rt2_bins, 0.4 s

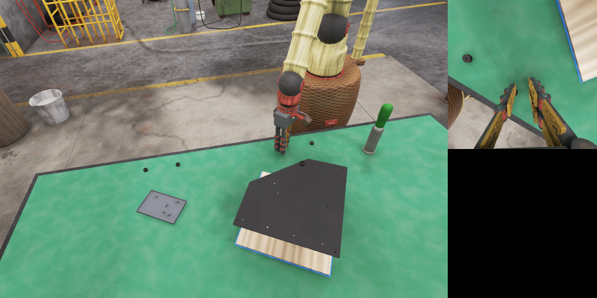R 374 -293 34, 1 0 -100, 62 -78 1, 27. Base. Camera 1099 -596 776, -71 7 -70, 15 99 -6

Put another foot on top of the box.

0 127 128 128 128 128 128 203 128 128 128
